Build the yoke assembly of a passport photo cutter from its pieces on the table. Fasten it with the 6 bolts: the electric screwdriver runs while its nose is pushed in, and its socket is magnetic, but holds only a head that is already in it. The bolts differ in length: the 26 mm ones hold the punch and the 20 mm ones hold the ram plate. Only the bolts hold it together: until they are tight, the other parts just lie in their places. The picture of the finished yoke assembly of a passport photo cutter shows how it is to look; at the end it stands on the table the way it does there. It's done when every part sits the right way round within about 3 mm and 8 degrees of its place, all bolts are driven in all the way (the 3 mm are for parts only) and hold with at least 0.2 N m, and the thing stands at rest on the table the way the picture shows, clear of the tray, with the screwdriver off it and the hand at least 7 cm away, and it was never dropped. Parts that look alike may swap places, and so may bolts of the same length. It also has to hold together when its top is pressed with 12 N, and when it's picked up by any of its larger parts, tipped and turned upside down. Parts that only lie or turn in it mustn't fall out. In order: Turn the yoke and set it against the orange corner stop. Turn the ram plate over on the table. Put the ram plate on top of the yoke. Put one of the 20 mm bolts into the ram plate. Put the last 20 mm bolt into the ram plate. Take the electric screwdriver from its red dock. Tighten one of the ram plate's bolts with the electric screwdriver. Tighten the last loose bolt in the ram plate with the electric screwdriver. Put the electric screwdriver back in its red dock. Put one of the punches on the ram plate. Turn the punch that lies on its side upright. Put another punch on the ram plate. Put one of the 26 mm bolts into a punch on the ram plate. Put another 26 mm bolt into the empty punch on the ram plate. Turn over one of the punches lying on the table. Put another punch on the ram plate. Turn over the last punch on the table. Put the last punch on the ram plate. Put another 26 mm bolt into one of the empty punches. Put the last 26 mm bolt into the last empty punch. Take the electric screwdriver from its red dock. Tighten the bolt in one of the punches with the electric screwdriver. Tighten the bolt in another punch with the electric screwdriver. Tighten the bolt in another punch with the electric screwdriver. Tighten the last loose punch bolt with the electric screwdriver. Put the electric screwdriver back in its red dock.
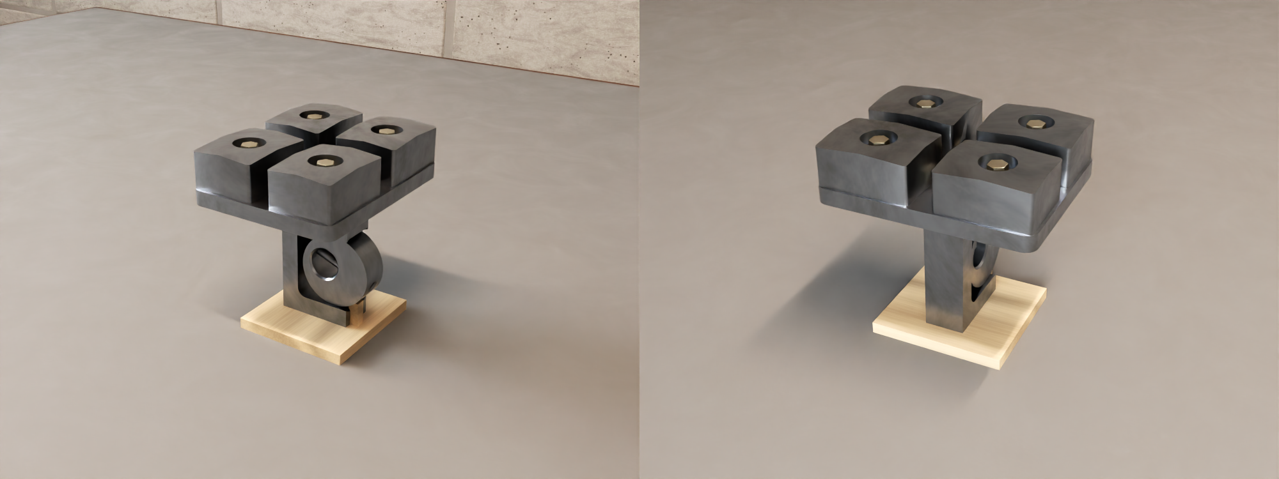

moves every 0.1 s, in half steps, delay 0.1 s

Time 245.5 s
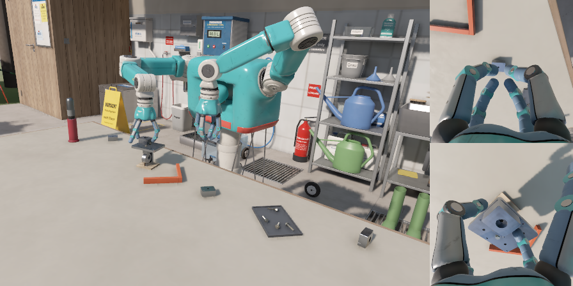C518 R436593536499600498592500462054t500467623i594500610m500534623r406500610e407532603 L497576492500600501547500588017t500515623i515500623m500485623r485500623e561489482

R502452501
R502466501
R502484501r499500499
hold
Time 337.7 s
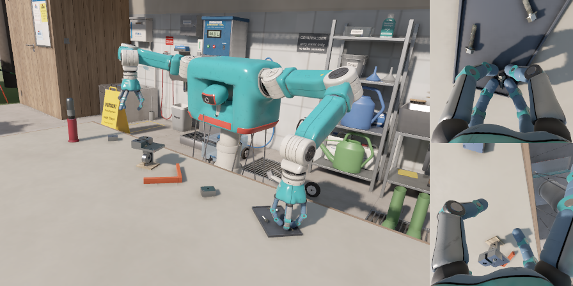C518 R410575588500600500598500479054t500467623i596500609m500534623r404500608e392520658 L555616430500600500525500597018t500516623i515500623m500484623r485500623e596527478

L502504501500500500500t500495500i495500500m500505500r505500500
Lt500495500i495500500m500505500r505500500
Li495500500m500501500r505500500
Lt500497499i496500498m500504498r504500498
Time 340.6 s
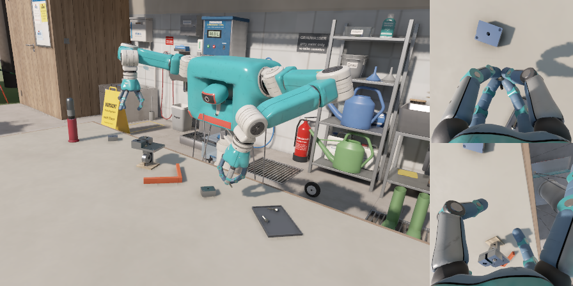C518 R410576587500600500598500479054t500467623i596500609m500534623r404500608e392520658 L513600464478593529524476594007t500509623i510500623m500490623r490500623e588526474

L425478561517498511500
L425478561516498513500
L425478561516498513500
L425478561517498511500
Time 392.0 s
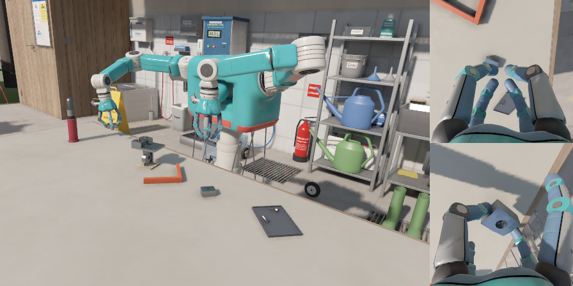C518 R378602615516599505594483531040t500473623i575500622m500527623r424500622e395529677 L497575492500600500513500599017t500515623i515500623m500485623r485500623e566507473

R545442444511566511500
R554466433512584513500e486490454
R559482431511590515500
R561488431509592516500
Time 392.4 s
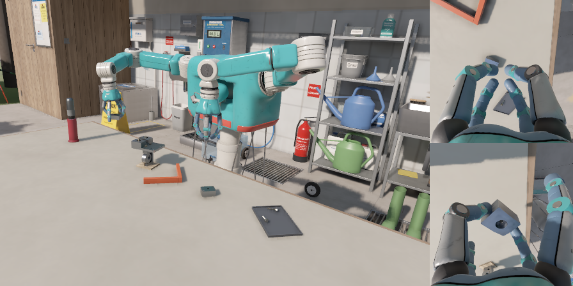C518 R387590604511599507598490485040t500473623i575500622m500527623r424500622e393525671 L497575492500600500513500599017t500515623i515500623m500485623r485500623e566506473

R563494432507592516500
R561490431506592517500e490498425
R560490433504594517500
R560490433502594518500
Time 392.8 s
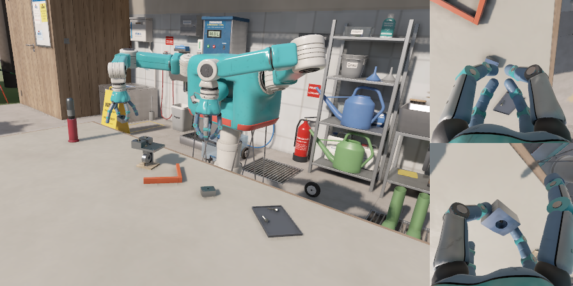C518 R400589589503600508568504427040t500473623i575500622m500527623r424500622e391526656 L497575492500600500513500599017t500515623i515500623m500485623r485500623e565506473

R561490431500592517500
R560488429497592518500
R560488429495594518500e515494405
R560490429495594518500
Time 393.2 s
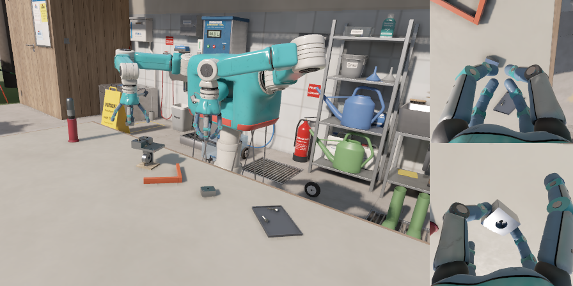C518 R413588574496599509505509401040t500473623i575500622m500527623r424500622e392526637 L497575492500600500513500599017t500515623i515500623m500485623r485500623e565506473

R560488429493592519500
R559484426490592520500
R559488431488592519500
R561488431488592519500
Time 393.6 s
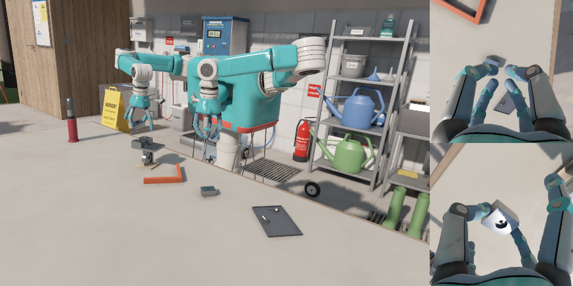C518 R426586558488599511440501420040t500473623i575500622m500527623r424500622e398525617 L497575492500600500513500599017t500515623i515500623m500485623r485500623e566507474

R563490432486592520500t500514494
R563490430483590521500
R562490429481590521500
R558494432480586518500e575494428
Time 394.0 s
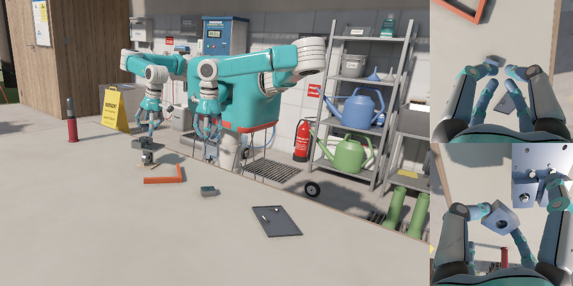C518 R439585543481597512404484476040t500473623i575500622m500527623r424500622e411525598 L497575492500600500513500599017t500515623i515500623m500485623r485500623e566507474

R553498441482576519500
R540506458484558513500
R521524480491530507500
R504530495m500480492
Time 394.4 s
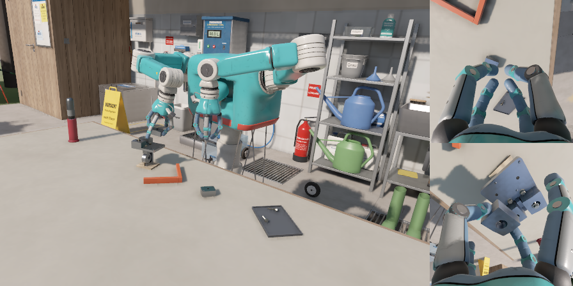C518 R450585531475596512410472533040t500473623i575500622m500526623r424500622e425525586 L497575492500600500513500599017t500515623i515500623m500485623r485500623e565506473

R499530502
R501522503500500500500
R502508501
hold
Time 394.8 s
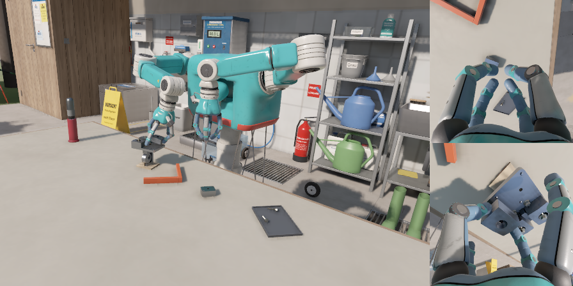C518 R450592530474596512411472537040t500473623i575500622m500526623r424500622e427529585 L497575492500600500513500599017t500515623i515500623m500485623r485500623e566506473

hold
hold
hold
hold
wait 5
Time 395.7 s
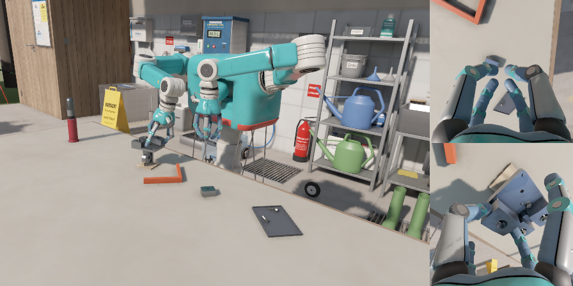C518 R450593530475596512411472537040t500473623i575500622m500526623r424500622e427529585 L497575492500600500513500599017t500515623i515500623m500485623r485500623e566506473

hold
hold
hold
hold
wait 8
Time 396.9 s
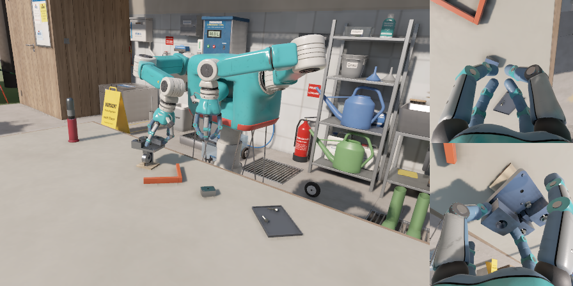C518 R450593530475596512411472537040t500473623i575500622m500526623r424500622e427529585 L497575492500600500513500599017t500515623i515500623m500485623r485500623e566506473

hold
hold
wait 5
R502496501499502497500
R500498500498502495500
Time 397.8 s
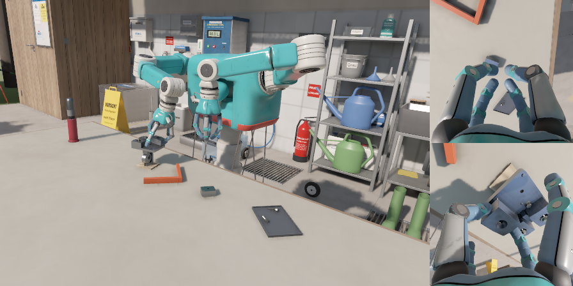C518 R450593530475596512411472537040t500473623i575500622m500526623r424500622e427529585 L497575492500600500513500599017t500515623i515500623m500485623r485500623e566506473

R500500500
R500498500501500498500
R502498501
hold
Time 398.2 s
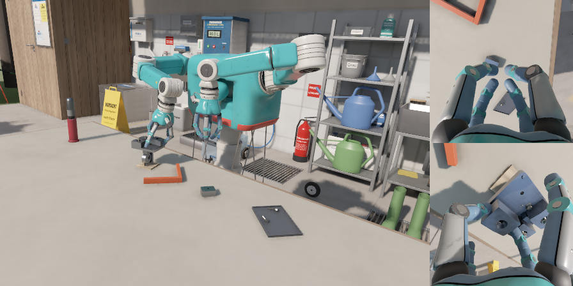C518 R450594530477597512411474538040t500473623i575500622m500526623r424500622e426530585 L497575492500600500513500599017t500515623i515500623m500485623r485500623e566506473

hold
R501496503
R501498503
R502500501
R502498501
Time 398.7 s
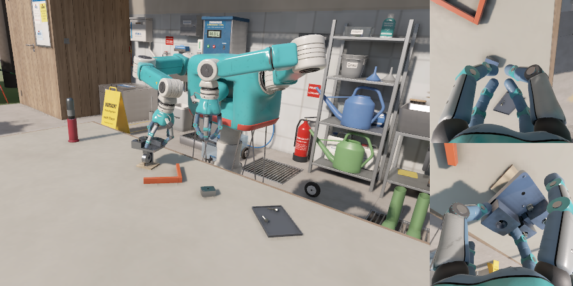C518 R450594530477597512411474537040t500473623i575500622m500526623r424500622e426531585 L497575492500600500513500599017t500515623i515500623m500485623r485500623e566506473

hold
hold
hold
hold
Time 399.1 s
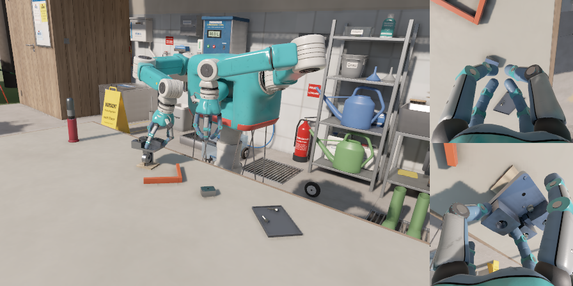C518 R450595530477597512411474538040t500474623i575500622m500527623r424500622e426531585 L497575492500600500513500599017t500515623i515500623m500485623r485500623e566506473

hold
hold
hold
hold
hold
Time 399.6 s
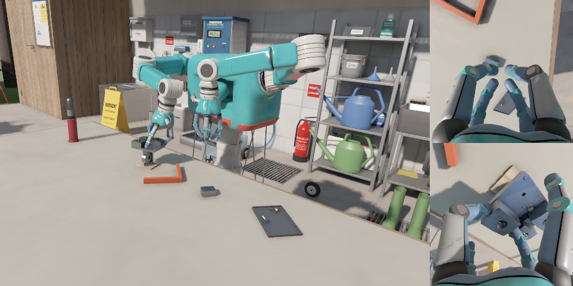C518 R450595530477597512411475538040t500474623i575500622m500527623r424500622e426531585 L497575492500600500513500599017t500515623i515500623m500485623r485500623e565506473

hold
hold
hold
hold
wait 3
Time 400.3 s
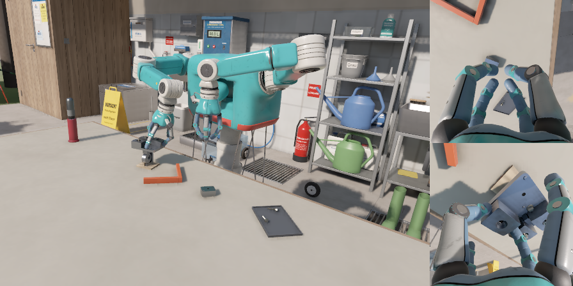C518 R450595530477597512411475538040t500474623i575500622m500527623r424500622e426531585 L497575492500600500513500599017t500515623i515500623m500485623r485500623e565506473

hold
hold
hold
hold
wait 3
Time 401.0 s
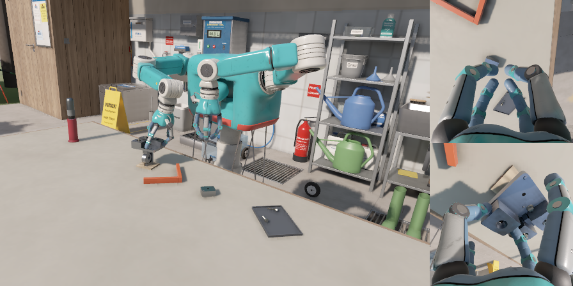C518 R450595530477597512411475538040t500474623i575500622m500527623r424500622e426531585 L497575492500600500513500599017t500515623i515500623m500485623r485500623e565506473

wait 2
R502498501t500510496m500486495
Rt500503499m500496499
Rt500499500m500501500
R499496502t500497500m500502500
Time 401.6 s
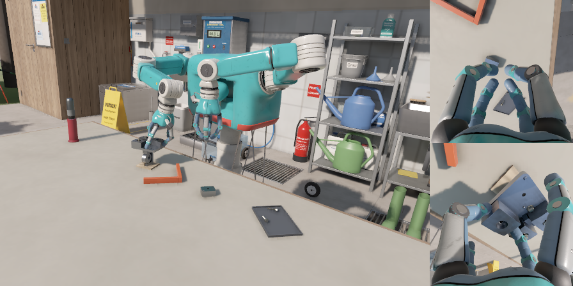C518 R450595530477597512411475538041t500473623i575500622m500528624r424500622e426531585 L497575492500600500513500599017t500515623i515500623m500485623r485500623e565506473

hold
Rt500499500
R502496501i506500497r494500497
R504494500
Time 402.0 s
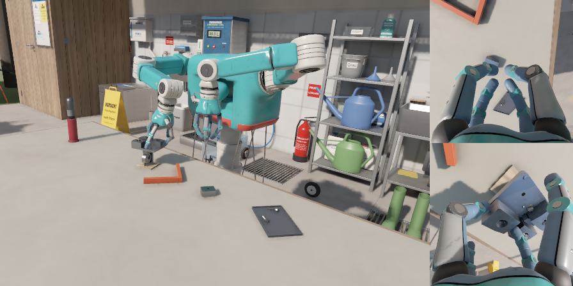C518 R450595530477597512411474538045t500471623i575500622m500529623r424500622e426531585 L497575492500600500513500599017t500515623i515500623m500485623r485500623e565506473

R506486500
R504472501
R502458501
R502456501i507500496r492500495
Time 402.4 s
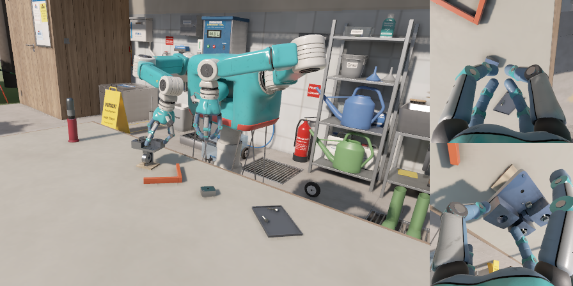C518 R450591530477597512411474538045t500471623i580500619m500530623r419500619e426530585 L497575492500600500513500599017t500515623i515500623m500485623r485500623e565506473

R502462501i511500493r489500493
R500476500t500499500i512500492r489500492
Ri510500493r491500493
hold
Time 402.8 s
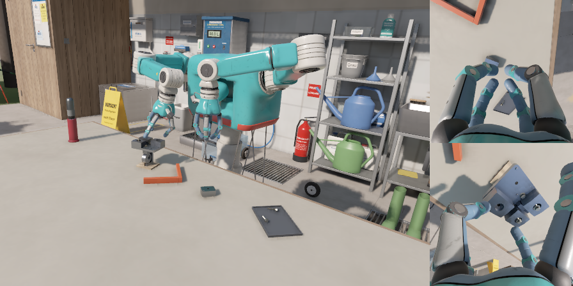C518 R450585529477597512411474537045t500471623i591500613m500530623r409500613e426526585 L497575492500600500513500599017t500515623i515500623m500485623r485500623e565506473

Ri504500497r496500497
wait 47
Li501500500
Lt500508503i512500504m500492503r488500504
Lt500527506i539500505m500473506r462500505
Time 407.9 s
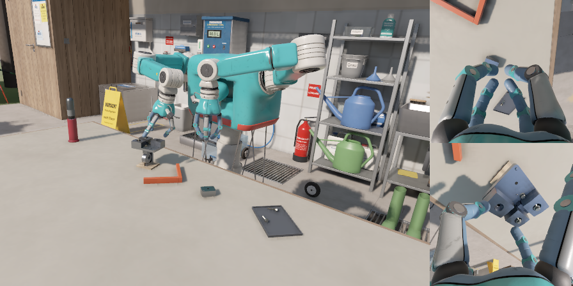C518 R450585529477597512411474537046t500470623i596500609m500530623r404500609e426526585 L497575492500600500513500599017t500515623i515500623m500485623r485500623e565506473

Lt500544503i566500495m500454503r434500494
Lt500545498i566500485m500451497r434500485
Lt500534494i545500483m500464494r455500484
hold
